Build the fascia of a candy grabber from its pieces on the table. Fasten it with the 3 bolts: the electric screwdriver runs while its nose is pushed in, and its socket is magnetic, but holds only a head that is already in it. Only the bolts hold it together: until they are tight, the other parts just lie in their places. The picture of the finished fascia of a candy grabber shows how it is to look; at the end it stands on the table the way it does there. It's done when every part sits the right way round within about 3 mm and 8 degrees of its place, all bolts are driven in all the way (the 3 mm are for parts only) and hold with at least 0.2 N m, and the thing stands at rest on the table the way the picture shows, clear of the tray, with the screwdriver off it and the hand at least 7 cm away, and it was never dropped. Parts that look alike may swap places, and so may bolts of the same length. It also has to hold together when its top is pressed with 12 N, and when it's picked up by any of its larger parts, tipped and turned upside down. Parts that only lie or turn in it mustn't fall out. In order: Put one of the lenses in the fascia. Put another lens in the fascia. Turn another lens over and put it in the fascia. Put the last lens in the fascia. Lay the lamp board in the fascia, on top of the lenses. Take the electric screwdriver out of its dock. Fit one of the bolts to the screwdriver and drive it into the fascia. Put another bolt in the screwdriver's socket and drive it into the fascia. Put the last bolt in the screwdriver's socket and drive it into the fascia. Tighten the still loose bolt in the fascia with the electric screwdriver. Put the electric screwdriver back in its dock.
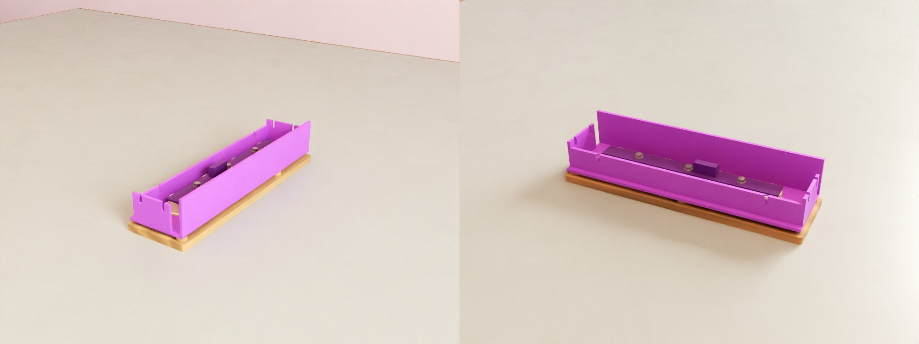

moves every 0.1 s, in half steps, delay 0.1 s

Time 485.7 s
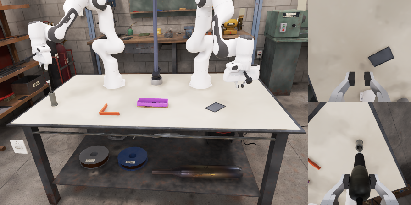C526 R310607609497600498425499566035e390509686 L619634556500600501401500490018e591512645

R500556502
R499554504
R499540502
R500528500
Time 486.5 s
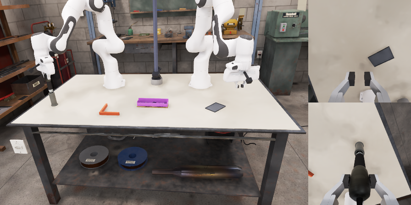C526 R311623609497600498425499566035e388511676 L619634556500600501401500490018e591512645

R500504500
R500504500
hold
hold
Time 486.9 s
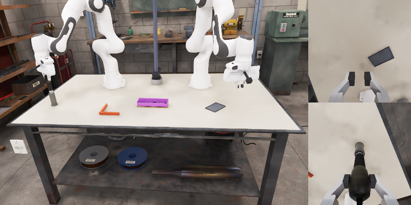C526 R311625609497600498425499566035e388511675 L619634556500600501401500490018e591512645

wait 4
R500500500
R500502500
R500504500
R500504500
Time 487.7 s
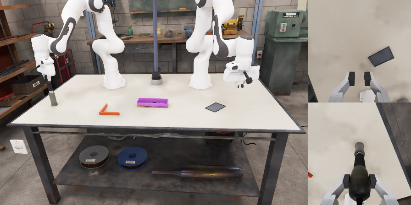C526 R310625609497600498425499566035e388511675 L619634556500600501401500490018e591512645

R500504500
R500504500500500500525
R500504500
hold
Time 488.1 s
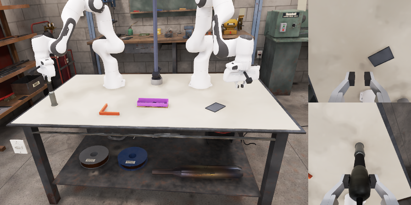C526 R310626609497600498425499566035e388511674 L619634556500600501401500490018e591512645

hold
hold
hold
hold
R500492500
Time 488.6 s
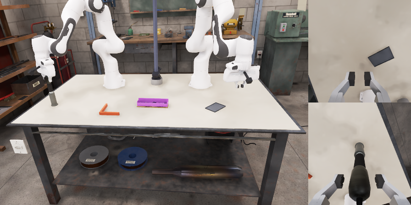C526 R310626609497600498425499566060e388511674 L619634556500600501401500490018e591512645

R502480501
R502460500
R502442500
R502432500
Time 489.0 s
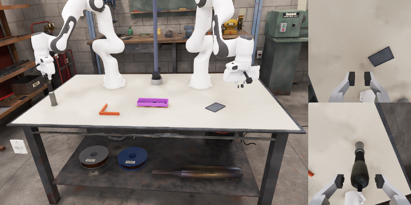C526 R311619609497600498425499566060e389510680 L619634556500600501401500490018e591512645

R502432500
R502446500
R500462502
R500482502
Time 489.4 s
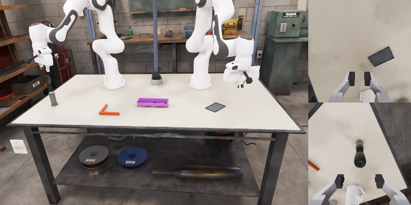C526 R311607609497600498425499566060e391509688 L619634556500600501401500490018e591512645

hold
hold
hold
hold
